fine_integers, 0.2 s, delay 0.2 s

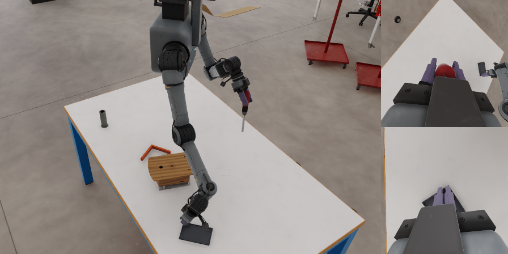R 190 -612 798, -32 15 -93, 42 91 0, 7. L 403 -90 1179, 50 -37 -78, -36 -91 20, 39. Base. Camera 390 -1650 2277, -14 76 -64, 98 20 3
18966,-61225,79794,-6043,-27160,-1114,699,40271,-8998,117910,26751,-4160,8402,3940,0,0,0

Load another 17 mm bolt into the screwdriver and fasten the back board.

19207,-61117,77903,-6178,-27133,-1135,849,40264,-8986,117980,26744,-4157,8416,31,1,-1,0
